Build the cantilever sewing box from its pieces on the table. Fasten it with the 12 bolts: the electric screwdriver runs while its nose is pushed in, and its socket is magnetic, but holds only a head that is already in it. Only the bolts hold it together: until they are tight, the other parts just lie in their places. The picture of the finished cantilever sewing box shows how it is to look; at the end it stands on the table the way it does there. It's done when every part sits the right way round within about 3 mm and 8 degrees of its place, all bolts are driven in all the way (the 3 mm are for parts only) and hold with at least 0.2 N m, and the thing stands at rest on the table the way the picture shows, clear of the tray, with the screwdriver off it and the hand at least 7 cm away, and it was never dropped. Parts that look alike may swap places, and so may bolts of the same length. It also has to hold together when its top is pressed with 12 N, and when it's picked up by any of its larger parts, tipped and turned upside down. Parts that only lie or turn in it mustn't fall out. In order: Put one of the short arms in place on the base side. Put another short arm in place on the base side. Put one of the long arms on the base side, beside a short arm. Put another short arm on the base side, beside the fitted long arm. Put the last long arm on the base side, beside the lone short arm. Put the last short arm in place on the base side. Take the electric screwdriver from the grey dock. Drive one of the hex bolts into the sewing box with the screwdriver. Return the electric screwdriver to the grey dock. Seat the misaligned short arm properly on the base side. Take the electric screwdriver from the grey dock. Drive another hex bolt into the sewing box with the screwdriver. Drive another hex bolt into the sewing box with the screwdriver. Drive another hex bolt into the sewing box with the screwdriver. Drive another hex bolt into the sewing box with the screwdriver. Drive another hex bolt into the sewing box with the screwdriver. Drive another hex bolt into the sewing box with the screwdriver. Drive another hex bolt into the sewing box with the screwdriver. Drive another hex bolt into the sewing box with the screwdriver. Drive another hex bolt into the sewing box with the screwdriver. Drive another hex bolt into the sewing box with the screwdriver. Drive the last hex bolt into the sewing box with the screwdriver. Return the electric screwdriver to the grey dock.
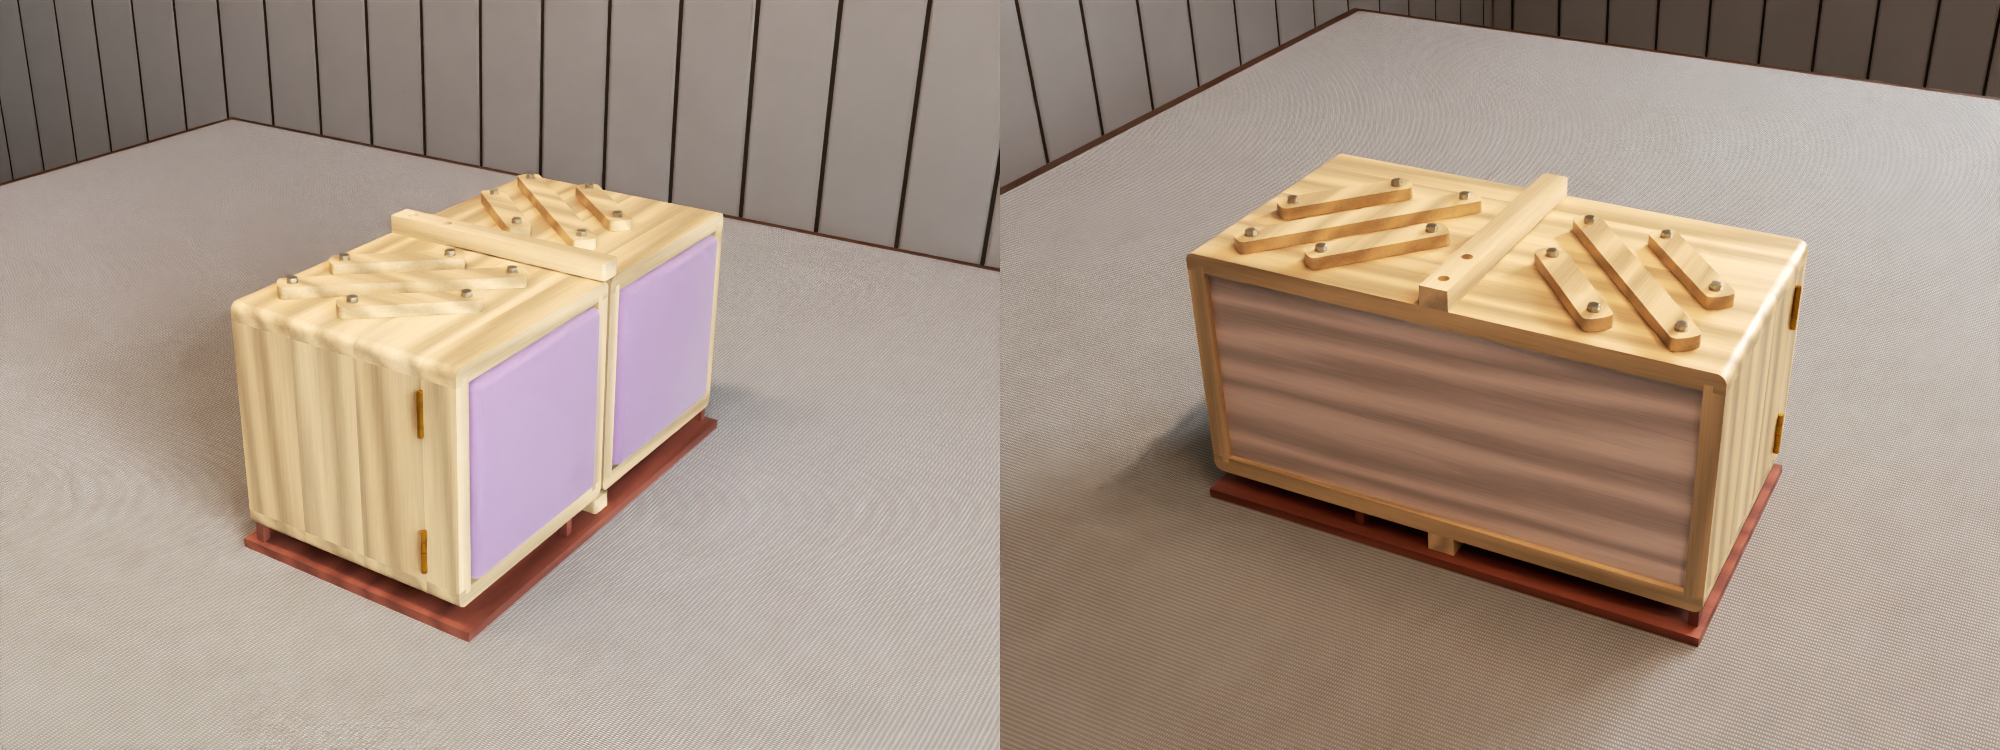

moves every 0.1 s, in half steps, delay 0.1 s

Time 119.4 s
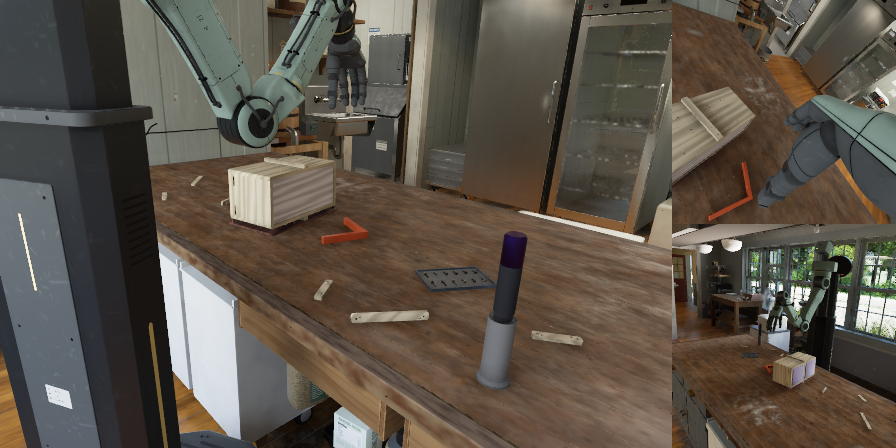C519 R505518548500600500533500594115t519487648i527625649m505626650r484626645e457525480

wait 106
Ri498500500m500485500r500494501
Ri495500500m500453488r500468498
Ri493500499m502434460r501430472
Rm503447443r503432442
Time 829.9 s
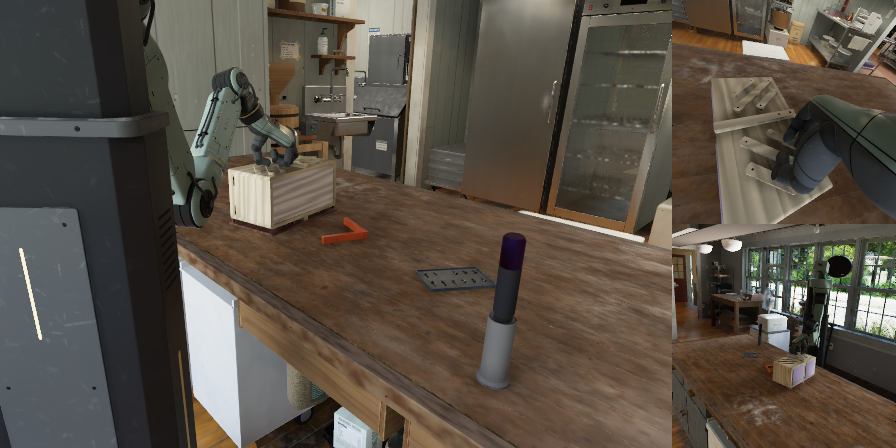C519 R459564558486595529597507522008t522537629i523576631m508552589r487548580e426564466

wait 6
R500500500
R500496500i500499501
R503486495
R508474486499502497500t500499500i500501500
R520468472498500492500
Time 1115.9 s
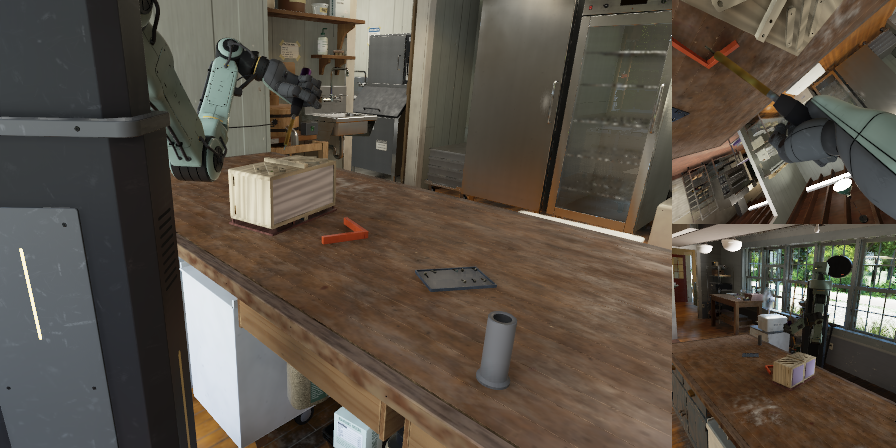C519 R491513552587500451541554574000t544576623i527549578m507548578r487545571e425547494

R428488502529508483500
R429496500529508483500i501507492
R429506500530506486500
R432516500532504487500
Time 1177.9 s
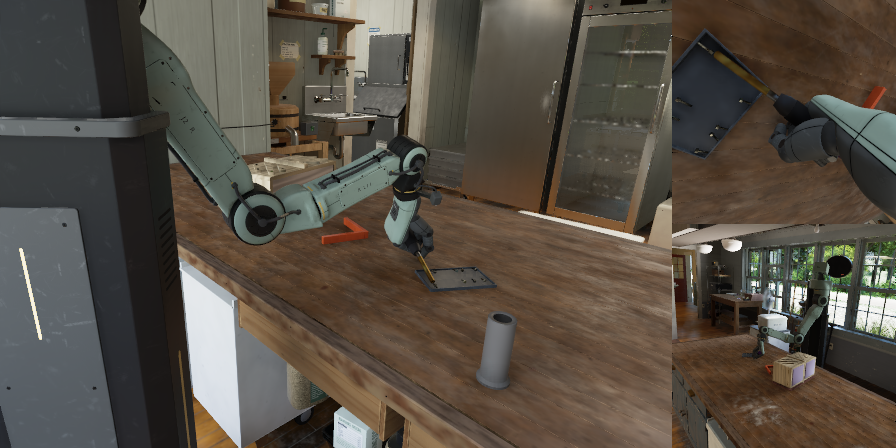C519 R559599503570560540433574508000t544576623i527549578m507548578r487545571e465563445

R500498496
R500498496
R502500497
R502502497
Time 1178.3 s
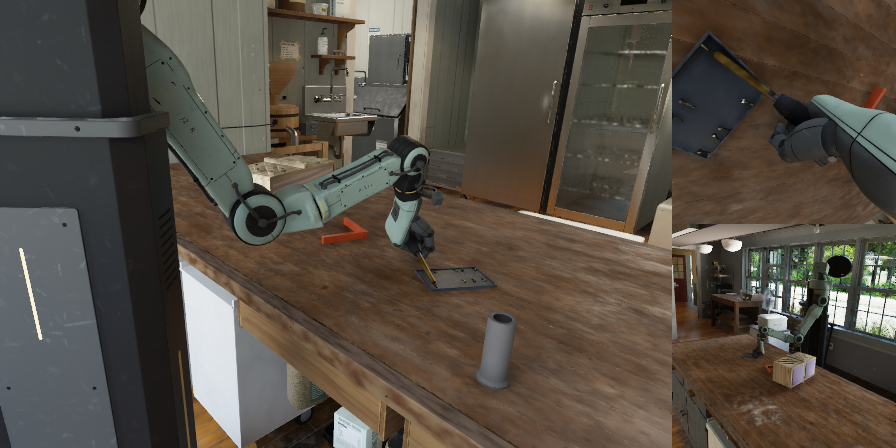C519 R560599502570560540433573508000t544576623i527549578m507548578r487545571e465563445

hold
R499502497m500508494
R498500499
R496496502500500500500
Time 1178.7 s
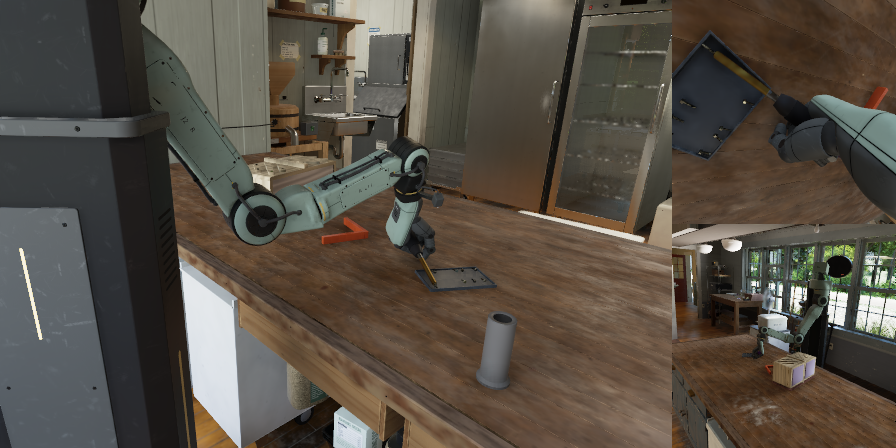C519 R560600502570560539433573508000t544576623i527549578m507548578r487545571e465563445

R497492505501502494500
R500490504503504488500r499507495
R502490501502506485500
R504492498502506485500
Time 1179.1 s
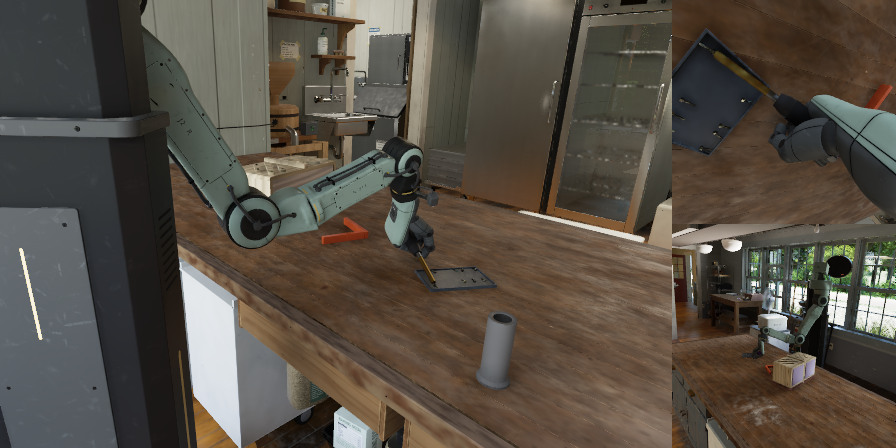C519 R560598503574554539438578511000t544576623i527549578m507548578r487545571e463564444

R503496495501504491500
R503496495
R500500496500500500500
R499502497
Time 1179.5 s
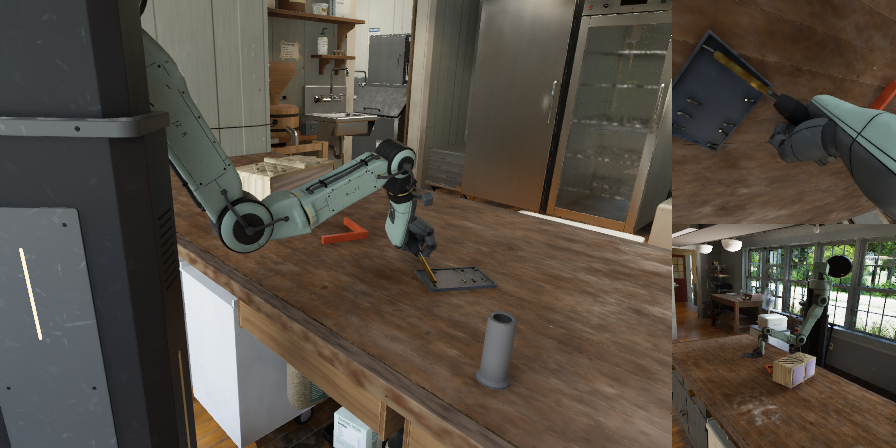C519 R561597502578549538443581513000t544576623i527549578m507548578r487545571e460566443

R501502498i501506491
R502502497m500507493
R500498500500500500500r499507494
R497496505
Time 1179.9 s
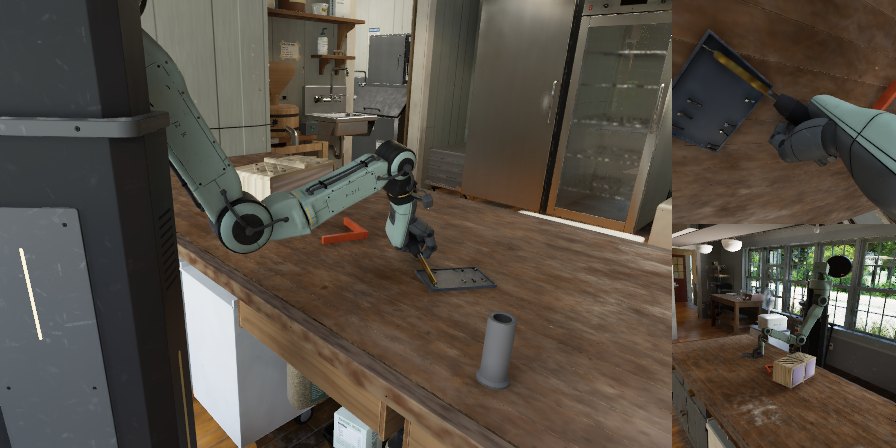C519 R561598502579549537443581513000t544576623i527549578m507548578r486545571e459566443

R496492507500502496500
R500490504503504488500
R501492498502506485500
R501492494504506486500
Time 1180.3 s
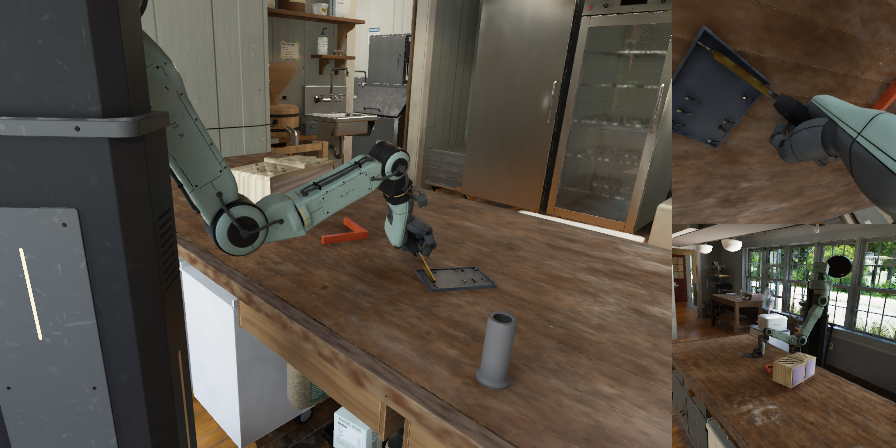C519 R562596503583543536449585516000t544576623i527549578m507548578r486545571e457567443

R501494494504504490500
R503496495
R502500497
R500502496
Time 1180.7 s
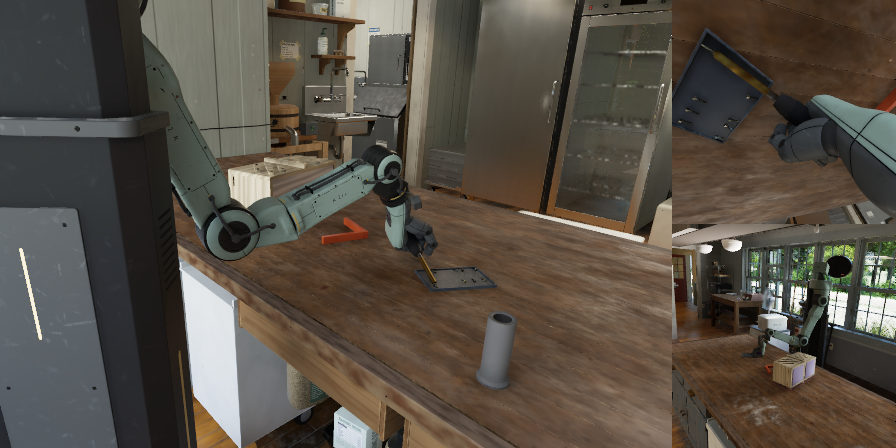C519 R562595501586537535455587519000t544576623i527549578m507548578r486545571e454569441

R499502497
R501502498i500507492
R499498502r500508495
R497494505498500499500
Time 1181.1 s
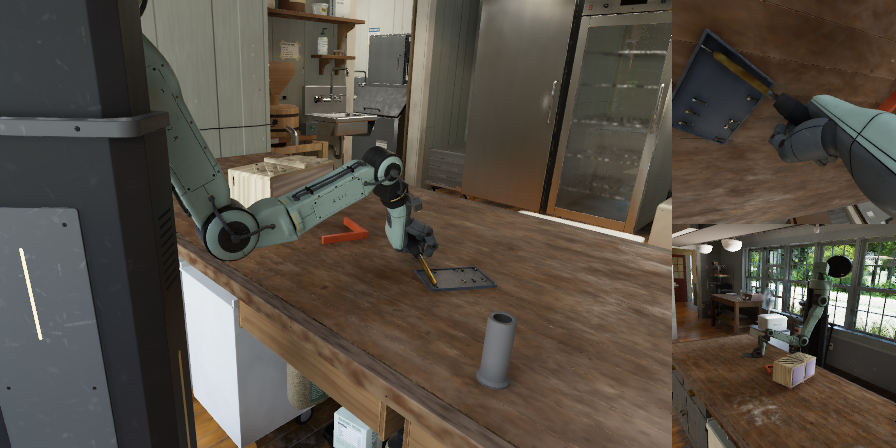C519 R562596501586537535455587519000t544576623i527549578m507548578r486545571e454569441

R497492505500502496500i501507492
R499492502502506489500m500508494
R502490497504506486500
R501488494504506486500
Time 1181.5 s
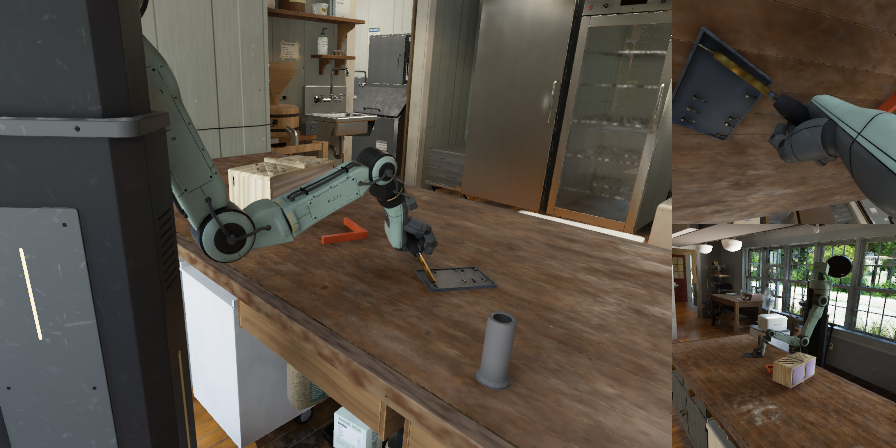C519 R563594502589532533461590521000t544576623i527549578m507548578r487545571e452570441

R501492494504504490500
R500496496
R500500496r499507494
R501502498
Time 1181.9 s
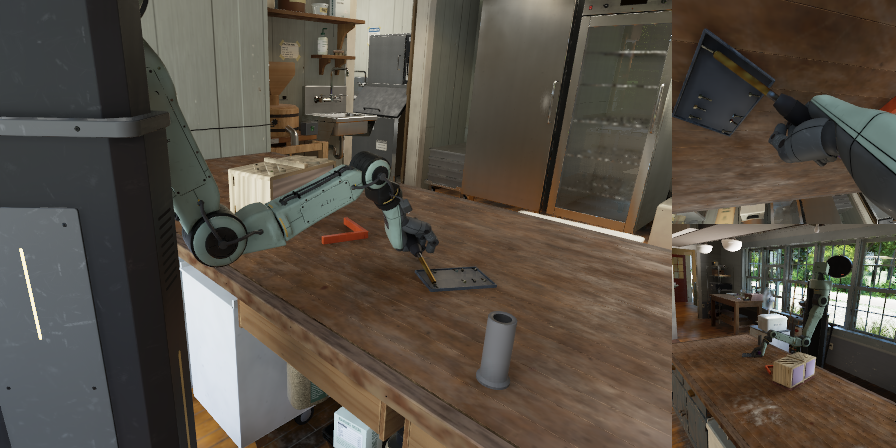C519 R563593500591525531467591524000t544576623i527549578m507548578r487545571e448571439

R501504498
R501502498
R499498497
R499496497
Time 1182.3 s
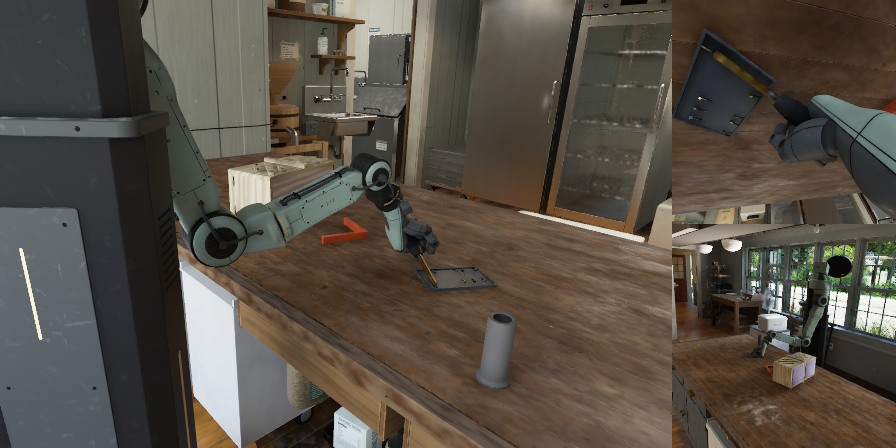C519 R563593500592525531467591524000t544576623i527549578m507548578r487545571e448571439

R499494497
R498492499
R498492503
R497492505
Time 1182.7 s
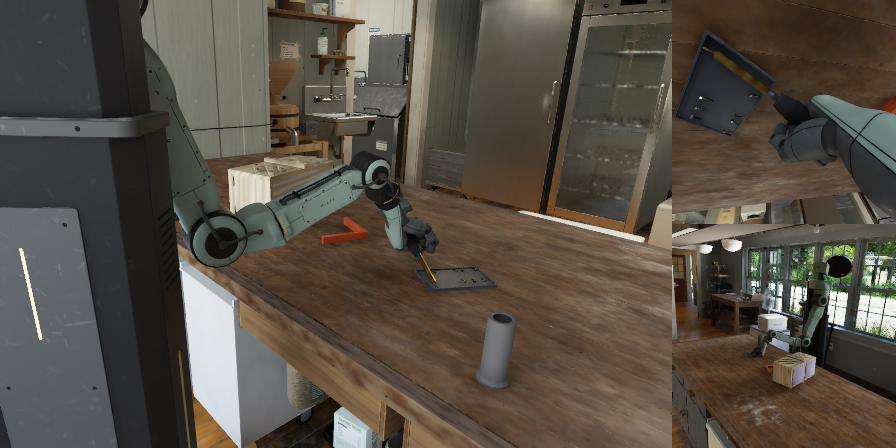C519 R563592500592525531467591524000t544576623i527549578m507548578r487545571e448571439

R497492508
R496492510
R496492510m500507493
R496492507
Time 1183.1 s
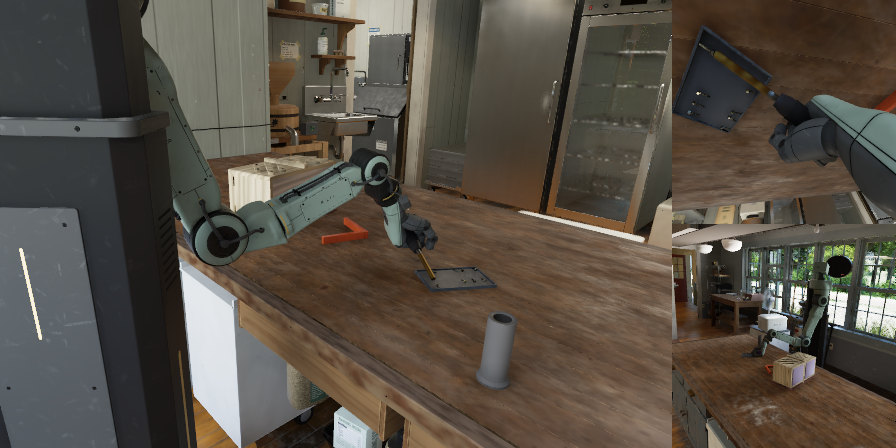C519 R563591502591525531467591524000t544576623i527549578m507548578r487545571e449571440

R497494505
hold
R500498500
hold
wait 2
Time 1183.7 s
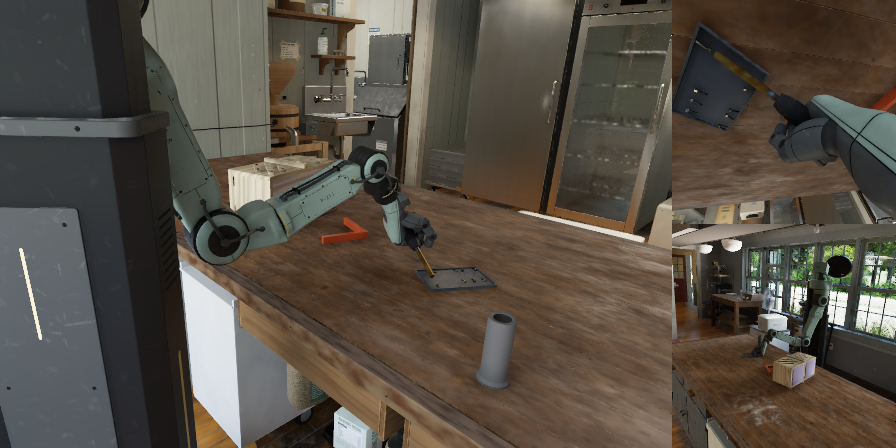C519 R562590503591525531467591524000t544576623i527549578m507548578r487545571e449571440

hold
hold
hold
hold
hold
hold
Rm500508494
hold
Ri501507492
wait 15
Rm500507493
hold
hold
hold
hold
hold
hold
hold
hold
hold
hold
hold
Rm500508494
hold
R500498500500502500500
R501498498500504496500
R505500496504504490500
R507500493505506484500
R505502492504508482500
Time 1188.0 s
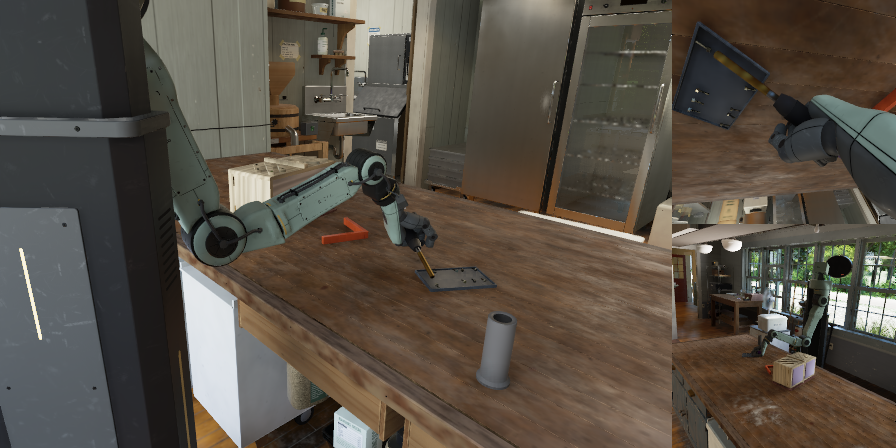C519 R563590503593521530471592526000t544576623i527549578m507548578r487545571e447572440

R502504497
R500506500
R500502500500500500500
hold
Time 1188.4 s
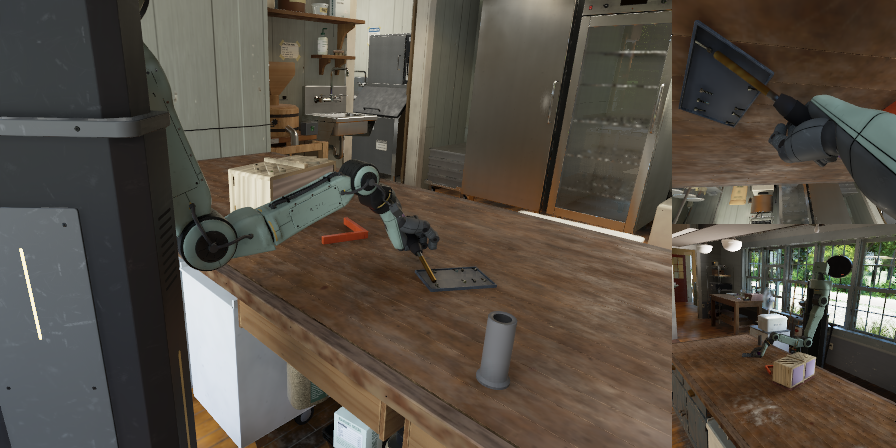C519 R564591501596512527480594529000t544576623i527549578m507548578r487545571e444573438

hold
Rr499508495
hold
hold
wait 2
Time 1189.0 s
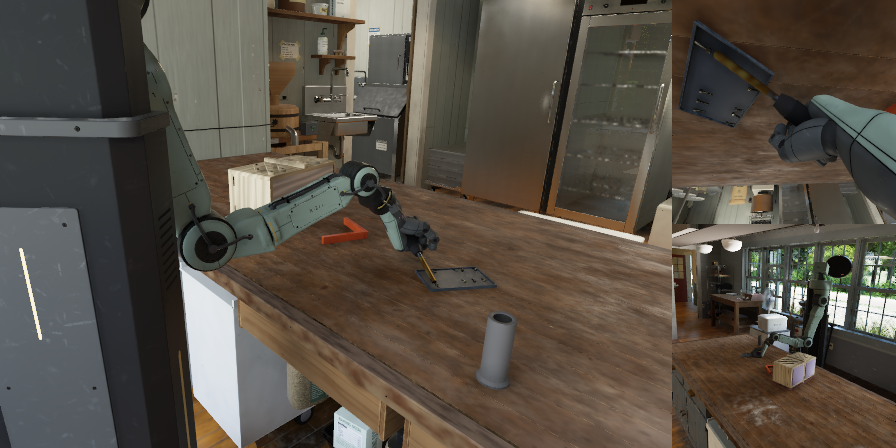C519 R564591501596512527480594529000t544576623i527549578m507548578r487545571e443573438

hold
hold
hold
Rr500507494
hold
Rm499507493
hold
hold
hold
hold
Rm500507493
hold
hold
hold
Rr499507495
Rm500508494
hold
hold
hold
hold
Ri501506491r499507494
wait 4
Rm501507493
hold
hold
R500496500500502500500
R502490497504504493500m500508494
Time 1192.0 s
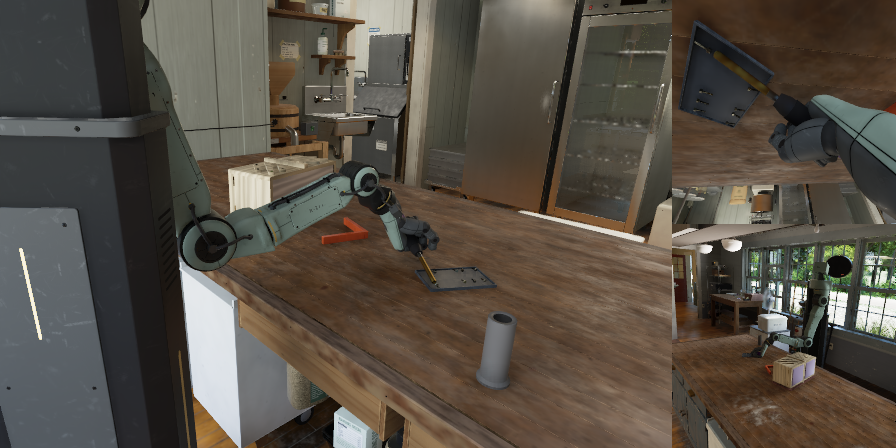C519 R564591501596512527480594529000t544576623i527549578m508548577r486545570e443573438

R503486495506508487500i500507492
R503488495504508486500
R502490497503508488500
R500494496
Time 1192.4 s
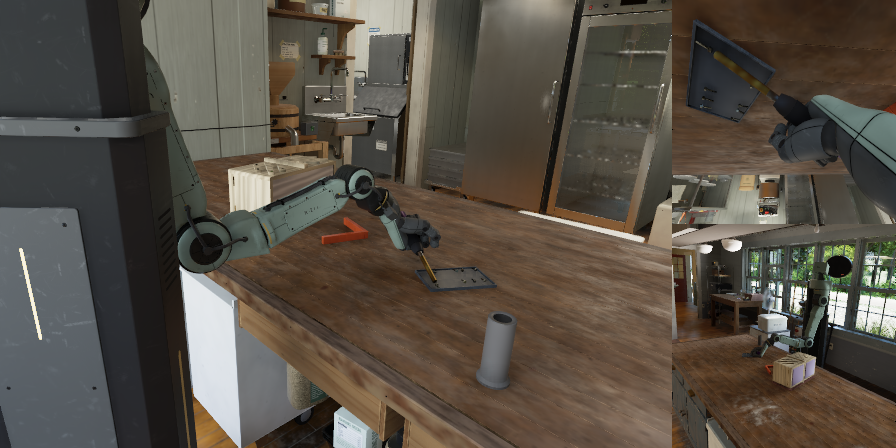C519 R565588500597503523490594533000t544576623i527549578m507548578r486545570e441574437

R499498494m499508494
R501498494
R500498496i501507492r500508495
R500498496
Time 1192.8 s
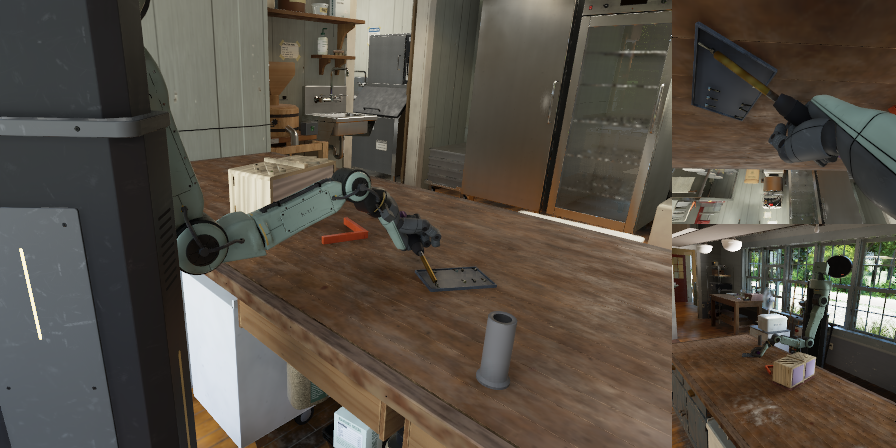C519 R565587499598500521493594534000t544576623i527549578m507548578r486545570e440574436

R500500496
R500502496
hold
R501500498
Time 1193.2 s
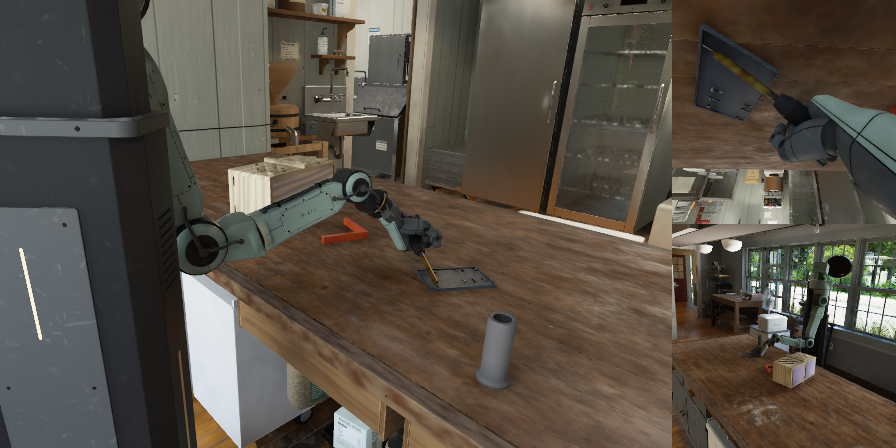C519 R565588498598500521493594534000t544576623i527549578m507548578r487545571e440574436

Rm500507493
R498498503500500500500
R496496507501502498500
R498492503503504492500r499507494
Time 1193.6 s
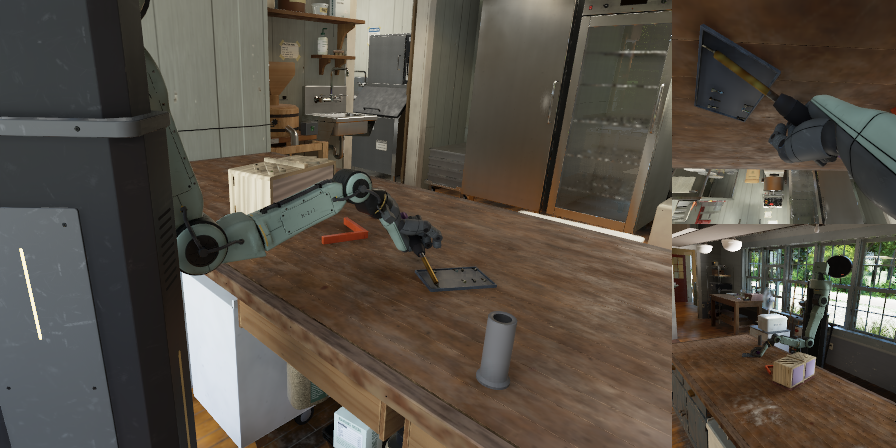C519 R565588499598499520494594534000t544576623i527549578m507548578r487545571e440574436

R498490499503506488500
R499490494504506486500
R499490494503504488500
R499496494501502494500
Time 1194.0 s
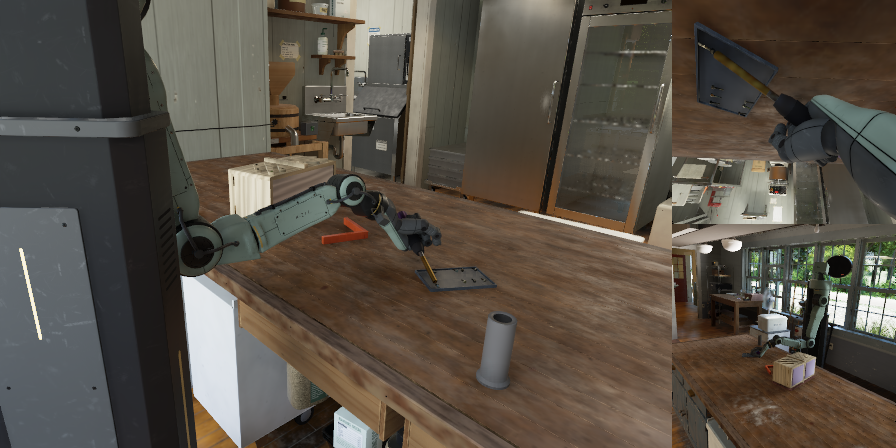C519 R565585498598490516503593536000t544576623i527549578m507548578r487545571e437575435

hold
R499500497
R501502498m501508494
R502502497
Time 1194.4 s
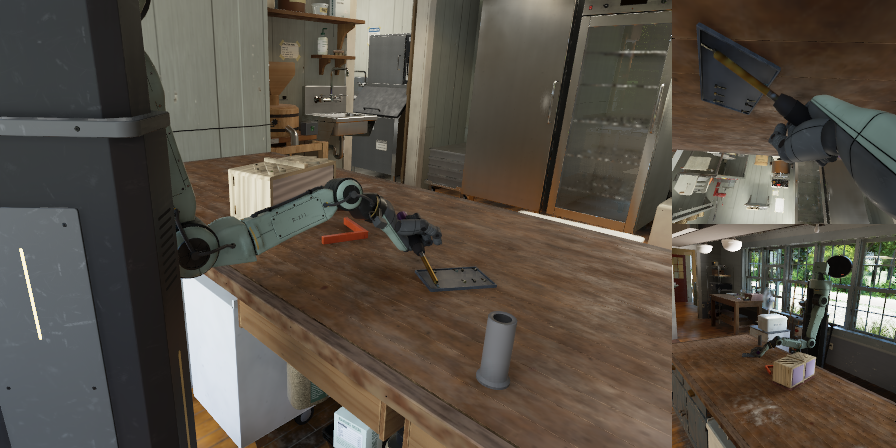C519 R565585498598487516507593537000t544576623i527549578m507548578r487545571e436575434

hold
R501496498
R500494500
R499494502m500508494
